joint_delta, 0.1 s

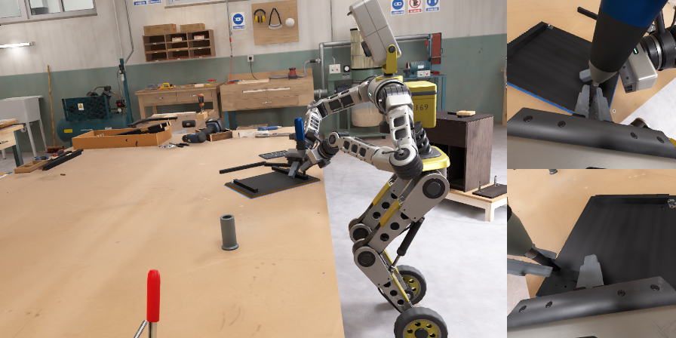R joints 72 18 -101 100 -148 30 47, 436 131 23, 36 73 -58, 90 -44 1, 0. L joints -3 59 -21 139 -141 48 16, 381 156 58, 63 -50 -60, -63 -78 -2, 10. Torso joints 313. Base. Camera 317 1846 521, 15 -95 -26, -99 -13 -8

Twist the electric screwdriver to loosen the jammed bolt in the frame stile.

R497491482481515504495500 L509494499493500502502490 T499 B500500500
